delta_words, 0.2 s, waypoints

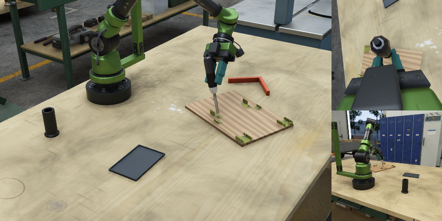R 145 606 1303, -26 75 -61, -75 24 61, 28. Camera 1503, -1 48 88, 100 2 0

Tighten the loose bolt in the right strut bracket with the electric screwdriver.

R right 1 down 4 away 1 tipaway 0 close 28
